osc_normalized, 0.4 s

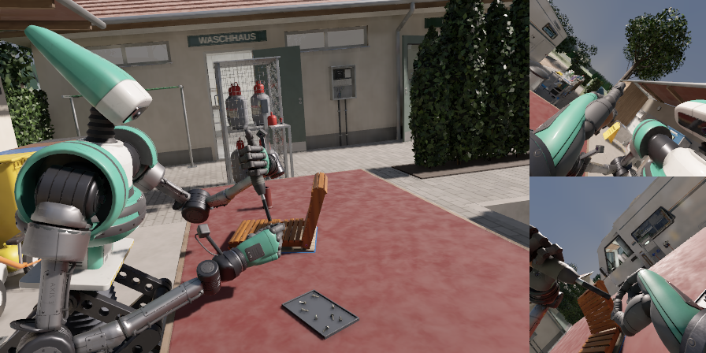R 475 -46 136, 45 89 0, 85 -43 32, 0, tips 18 41 106, 19 53 107, 7 45 63, -10 43 56, -22 42 51. L 387 -9 323, -90 -43 7, -42 83 -37, 0, tips 67 -95 79, 22 -51 84, 5 -49 83, -12 -45 81, -30 -52 80. Base. Camera 361 -936 481, 11 97 -22, 99 -14 -9

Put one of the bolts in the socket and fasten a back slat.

[0.006, 0.007, 0.020, -0.131, -0.230, 0.053, 1.00, 0.000, 0.000, 0.000, 0.000, 0.000, 0.000, 0.000, 0.000, 0.000, 0.000, 0.000, 0.000, 0.000, 0.000, 0.000, 0.000, 0.000, 0.000, 0.000, 0.000, 0.000, 1.00, 0.000, 0.000, 0.000, 0.000, 0.000, 0.000, 0.000, 0.000, 0.000, 0.000, 0.000, 0.000, 0.000, 0.000, 0.000, 0.000, 0.000, 0.000]
